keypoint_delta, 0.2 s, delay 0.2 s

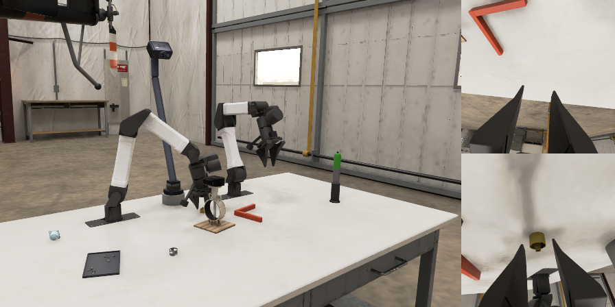R -109 486 1500, 17 86 48, -95 1 31, 39. L 168 314 1576, 23 86 -45, 88 1 47, 39. Camera 511, 0 17 99, 100 -2 0

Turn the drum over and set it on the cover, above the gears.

R501504501501502499492501502 L500500500
